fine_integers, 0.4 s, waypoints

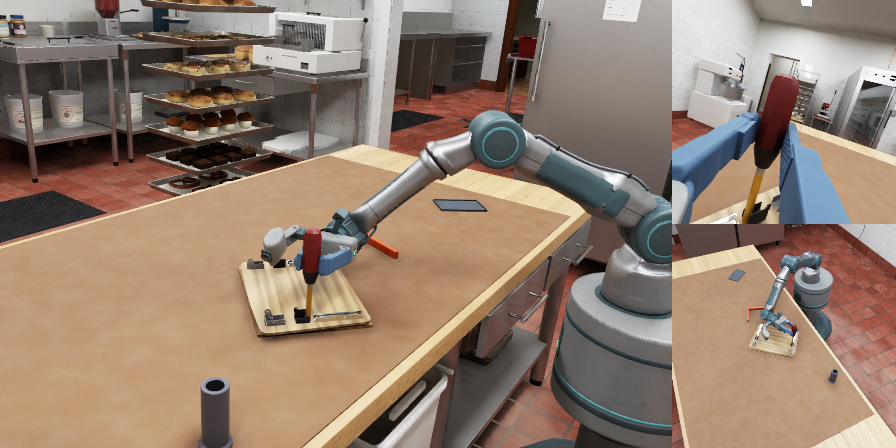R 522 604 137, -28 95 13, 96 28 0, 30. Base. Camera -102 1409 609, 53 -77 -36, -81 -59 7
52200,60449,13730,-9190,-12262,-10485,3036,0,0,0

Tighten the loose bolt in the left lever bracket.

52132,60500,13266,-9238,-12143,-10506,36,3,-79,-3
